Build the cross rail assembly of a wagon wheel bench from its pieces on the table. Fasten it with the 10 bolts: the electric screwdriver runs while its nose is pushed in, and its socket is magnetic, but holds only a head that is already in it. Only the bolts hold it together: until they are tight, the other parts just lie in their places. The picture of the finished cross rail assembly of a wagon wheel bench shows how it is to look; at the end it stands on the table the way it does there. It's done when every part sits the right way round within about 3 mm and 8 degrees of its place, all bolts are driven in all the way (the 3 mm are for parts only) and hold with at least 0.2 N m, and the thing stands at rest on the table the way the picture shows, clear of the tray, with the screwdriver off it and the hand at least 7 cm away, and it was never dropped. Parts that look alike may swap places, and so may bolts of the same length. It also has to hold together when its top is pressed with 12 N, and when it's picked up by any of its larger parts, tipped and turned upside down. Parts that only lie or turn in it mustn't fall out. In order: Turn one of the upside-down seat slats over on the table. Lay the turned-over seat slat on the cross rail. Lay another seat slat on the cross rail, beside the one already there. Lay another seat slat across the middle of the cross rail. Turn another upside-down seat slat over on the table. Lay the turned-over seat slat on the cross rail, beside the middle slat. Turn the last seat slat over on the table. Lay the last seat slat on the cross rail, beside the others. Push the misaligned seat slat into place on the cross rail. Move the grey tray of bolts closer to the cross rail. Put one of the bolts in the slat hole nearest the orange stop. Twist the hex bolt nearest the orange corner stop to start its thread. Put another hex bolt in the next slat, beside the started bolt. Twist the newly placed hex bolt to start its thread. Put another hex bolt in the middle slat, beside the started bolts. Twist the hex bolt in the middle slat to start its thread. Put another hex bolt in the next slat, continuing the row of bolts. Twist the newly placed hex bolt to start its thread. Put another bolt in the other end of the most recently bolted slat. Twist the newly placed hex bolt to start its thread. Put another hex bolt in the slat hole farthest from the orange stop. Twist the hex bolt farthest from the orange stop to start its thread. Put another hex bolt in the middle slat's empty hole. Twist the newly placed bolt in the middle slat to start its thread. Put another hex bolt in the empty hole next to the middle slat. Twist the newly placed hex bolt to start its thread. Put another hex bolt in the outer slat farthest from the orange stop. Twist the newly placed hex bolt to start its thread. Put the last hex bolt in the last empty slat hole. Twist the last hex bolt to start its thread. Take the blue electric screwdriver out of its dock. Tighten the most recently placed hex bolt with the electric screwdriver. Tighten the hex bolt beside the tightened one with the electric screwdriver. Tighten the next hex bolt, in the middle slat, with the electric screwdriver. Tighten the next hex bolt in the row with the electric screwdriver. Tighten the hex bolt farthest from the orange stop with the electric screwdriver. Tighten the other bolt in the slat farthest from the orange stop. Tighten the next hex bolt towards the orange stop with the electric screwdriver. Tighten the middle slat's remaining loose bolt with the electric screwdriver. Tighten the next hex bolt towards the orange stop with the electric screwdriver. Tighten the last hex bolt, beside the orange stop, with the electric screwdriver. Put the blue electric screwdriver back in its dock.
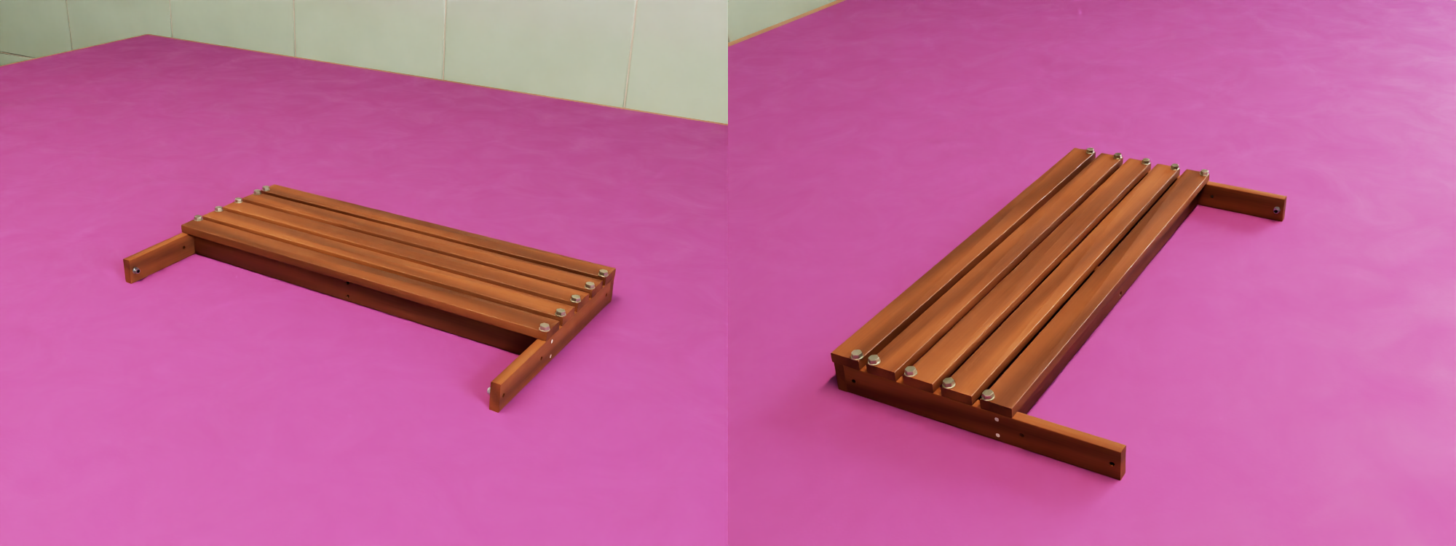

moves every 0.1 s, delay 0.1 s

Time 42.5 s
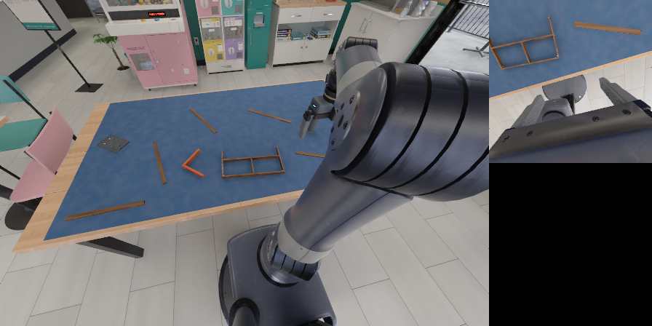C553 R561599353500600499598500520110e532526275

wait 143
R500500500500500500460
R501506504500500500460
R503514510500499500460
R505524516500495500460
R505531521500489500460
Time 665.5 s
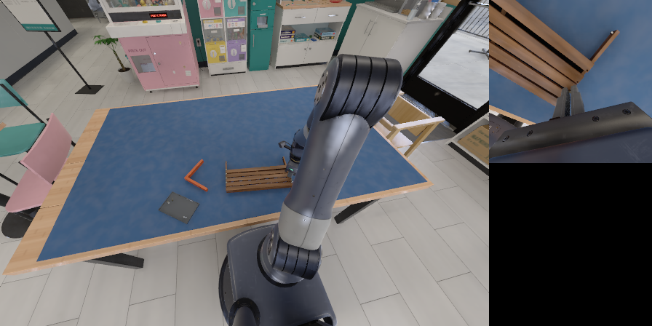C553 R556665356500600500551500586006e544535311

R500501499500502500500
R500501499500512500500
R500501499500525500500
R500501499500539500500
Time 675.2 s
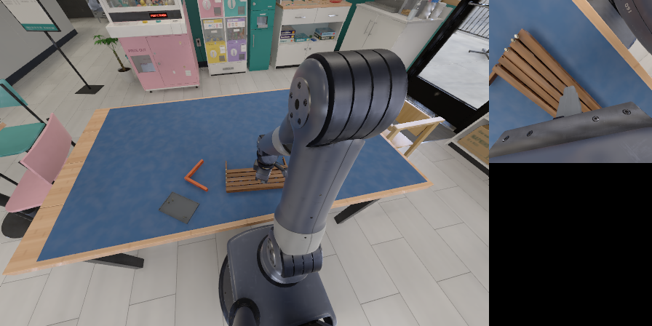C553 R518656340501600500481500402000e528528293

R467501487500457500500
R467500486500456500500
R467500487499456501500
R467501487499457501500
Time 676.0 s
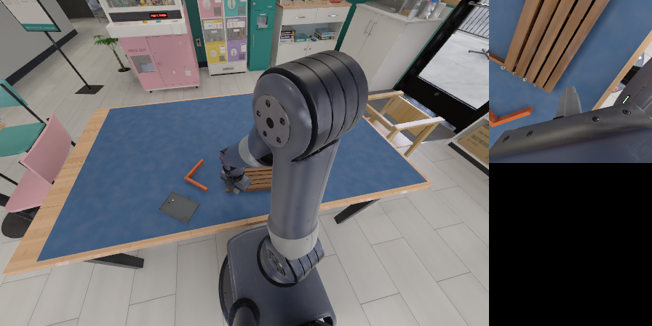C553 R490657328501600500591499458000e517528290

R467501487500456501500
R468501487499457501500
R468501487499457501500
R468501487500458501500
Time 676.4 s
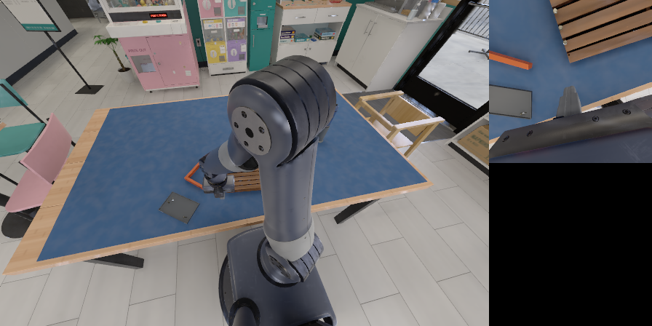C553 R475658322500600500597500524000e510530290

R467501486500456500500
R468501487500457500500
R467501487500456501500
R468501486500457501500
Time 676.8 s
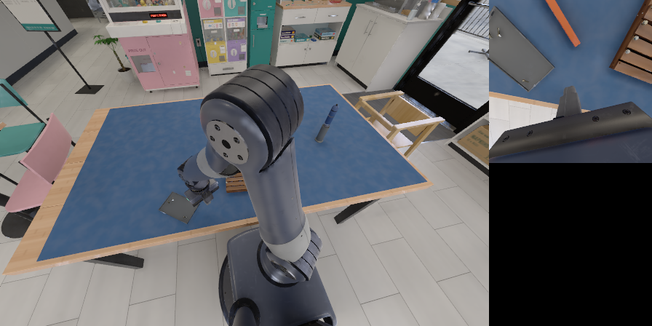C553 R460659317500600500562500579000e503532289

R468501486500457500500
R465501486500457500500
R463501485500457501500
R464505484500465501500
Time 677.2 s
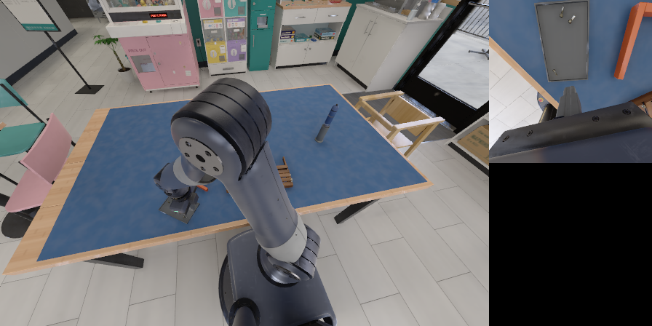C553 R445660310500600500501500600000e494535287

R467512486500478500500
R477517490499490500500
R490517496499496501500
R498513499500499501500
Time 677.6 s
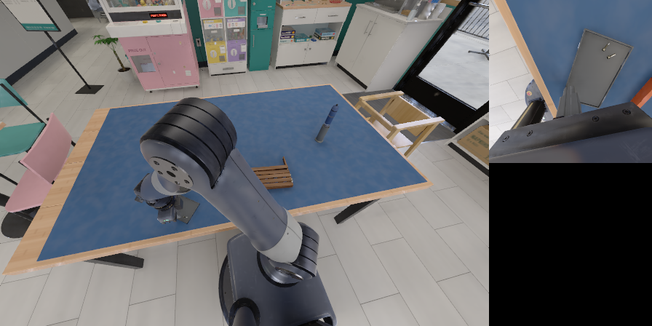C553 R435667308501600499479501598000e484542290

hold
hold
hold
hold
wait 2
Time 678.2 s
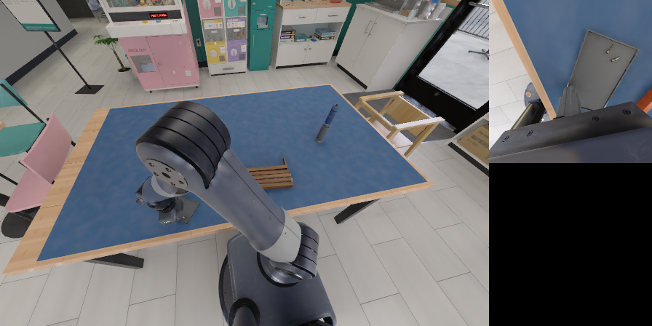C553 R434669308500600500479500598000e483543290

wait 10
R501501500
R501504500
R501505500
R501504500
R503502501
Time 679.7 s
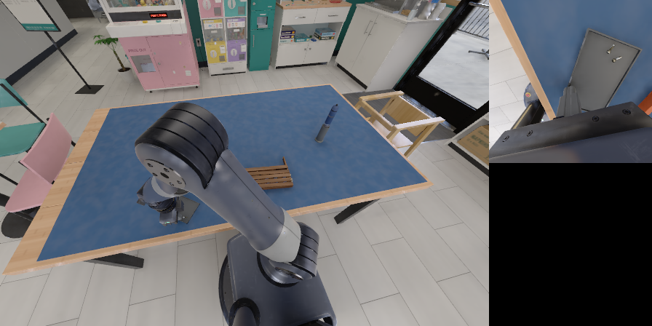C553 R434670308500600500479500598000e482544291

R506501501
R507500501
R508499501
R504496501
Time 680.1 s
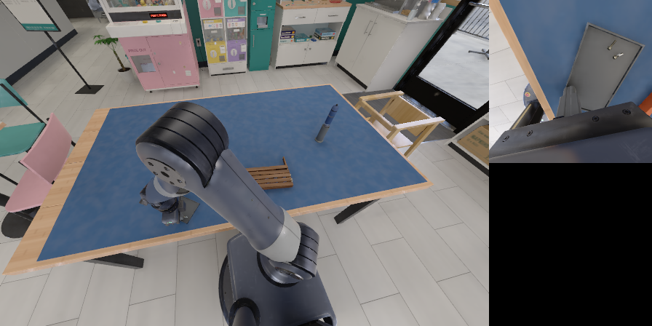C553 R437671308500600500479500598000e483543291

R499492500
R495489499
R493487499
R494489499
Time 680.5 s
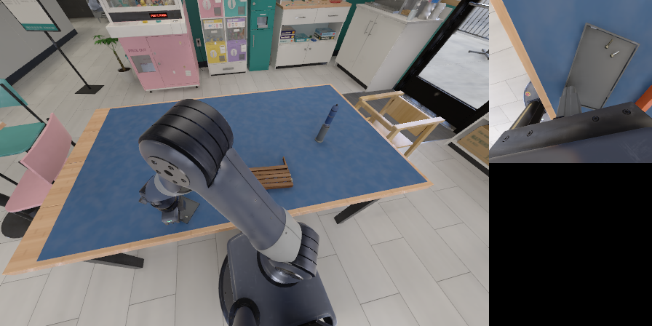C553 R436667308500600500479500598000e485542290

hold
hold
hold
hold
hold
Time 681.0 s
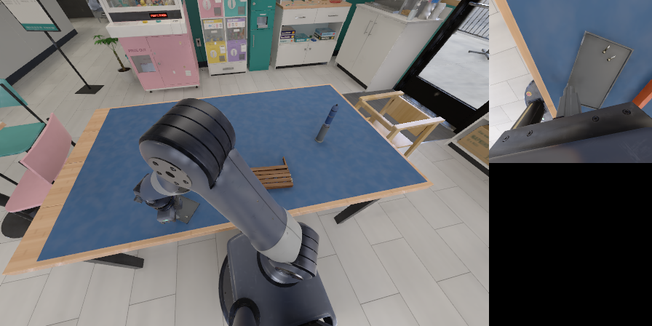C553 R434666308500600500479500598000e485541289

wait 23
R501497500500500500514
R501490499500500499512
R501484499500500497500
R503485500501501491500
R506490500502502484500
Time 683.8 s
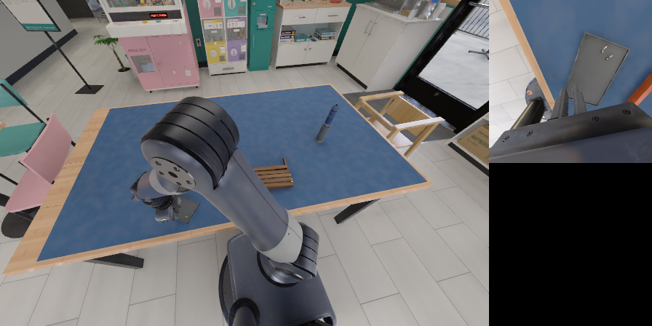C553 R435661308504600500479501598012e486540288

R508495500503503480500
R509497501503503478500
R509500501503503478500
R508503500503503479500
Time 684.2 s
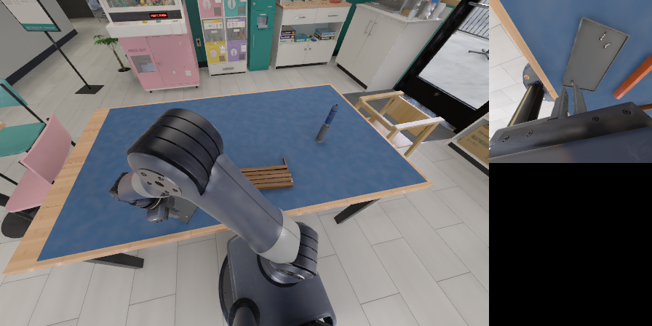C553 R438659309534594504484502599012e476547288

R508504500503502478500
R508504500503503477500
R507504500503503478500
R506504500503502481500
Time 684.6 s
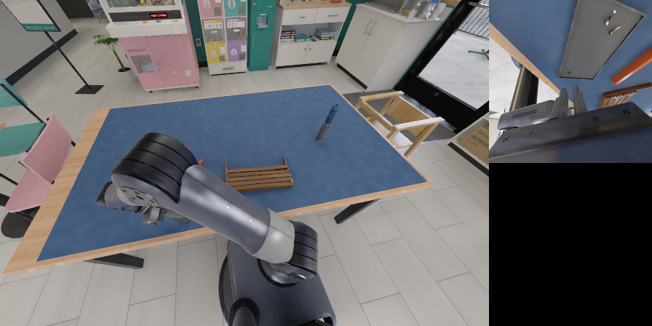C553 R440660309563577506489502599012e464560289

R505509500502502484500
R503514500501501489500
R502515500501501494500
R502512500
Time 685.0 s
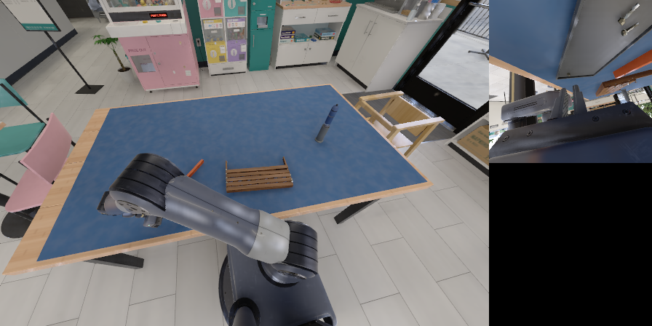C553 R442665309578562506492501600012e456572290

R501507500
hold
R501500500
hold
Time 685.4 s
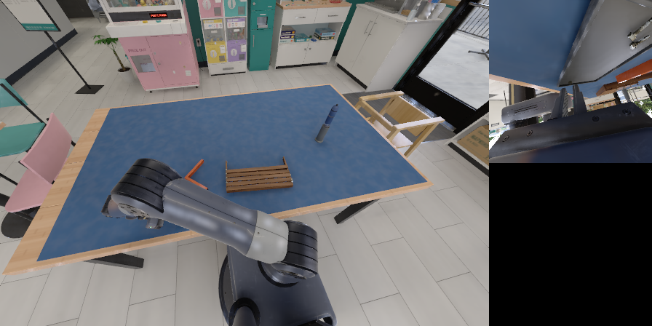C553 R442668309579561506492500600012e456573290

hold
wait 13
R500500500
R500502502
R501503503
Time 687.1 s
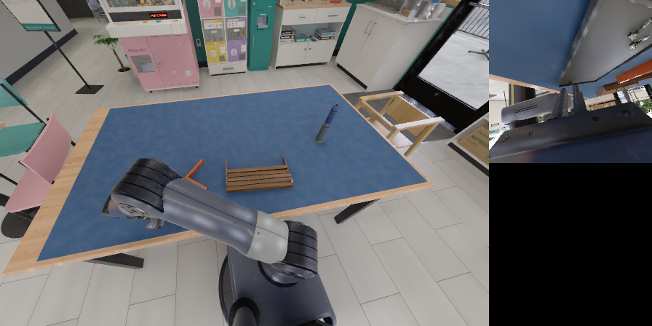C553 R442668309579562506492500600012e456573291

R501503502
R501503500
R501503499
R501502500
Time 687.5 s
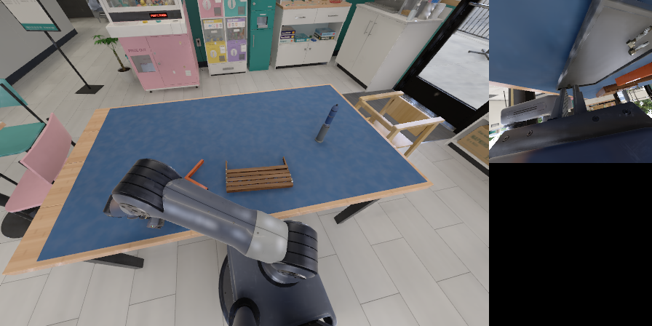C553 R442670309579562506492500600012e455574291

R500501500
hold
hold
R501500500500500500497
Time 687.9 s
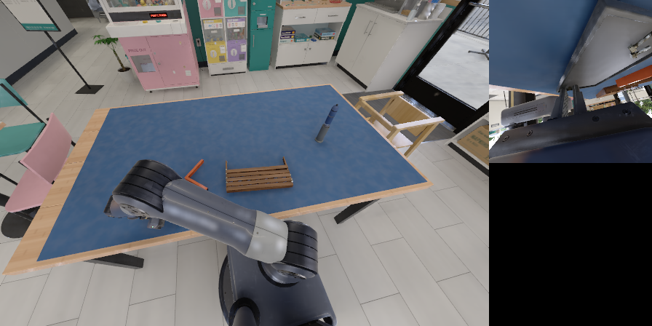C553 R442670309579562506492500600012e455575291

hold
R501500500500500500497
hold
hold
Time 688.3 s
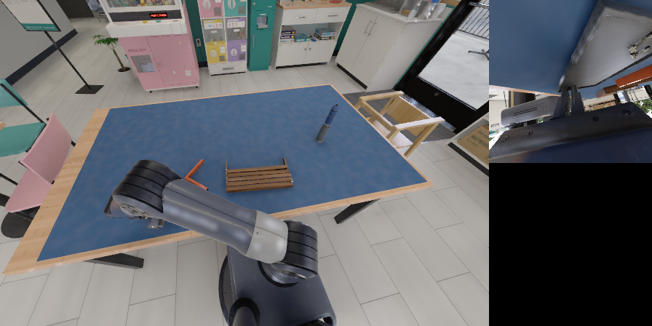C553 R442670310579561506492500600006e455575291

hold
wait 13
R503494500
R506484502
R515477506500500502500
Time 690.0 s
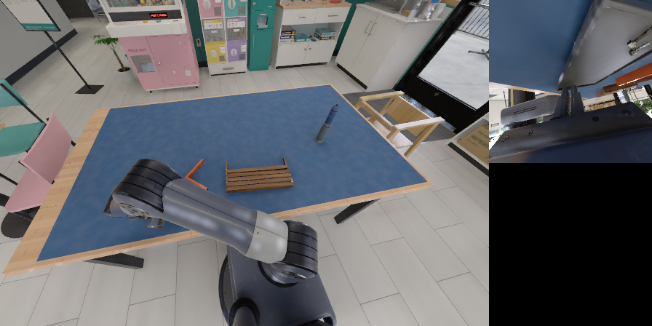C553 R443667310579561506492500600006e456572291

R528476512500500504500
R538481516499499507500
R543489519499499511500
R545495519499500514500
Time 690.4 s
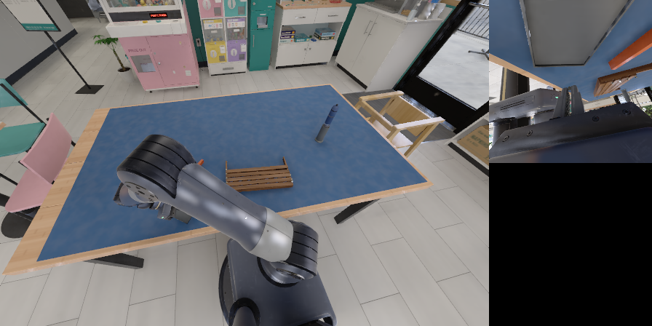C553 R458660317571570506491501600006e470555294

R544498520499499515500
R545498521499499515500
R544497521499500514500
R545497522499500515500
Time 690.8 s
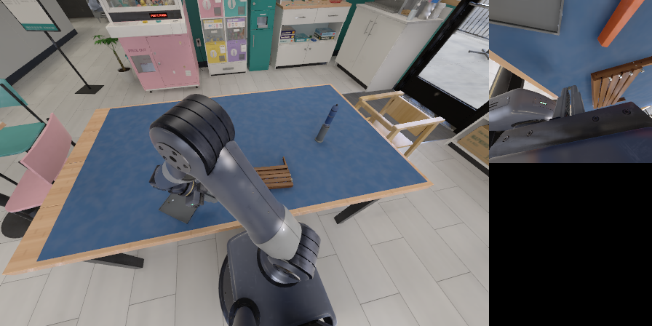C553 R477659326554584504491501600006e489541298

R544497521499499515500
R543497520499499514500
R544497521499499515500
R544497521499499515500
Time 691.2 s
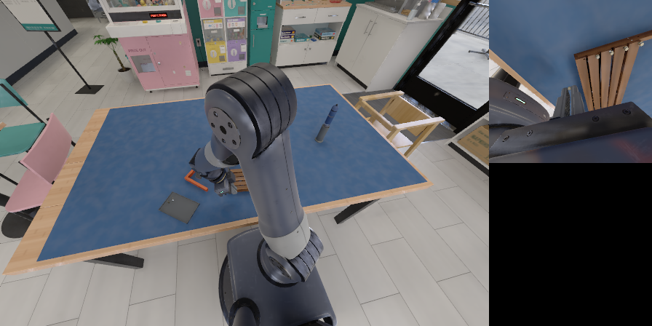C553 R496657333533594502489501599006e509532296

R543496521500499514500
R543496521500500514500
R544497521499500514500
R545497522499499514500
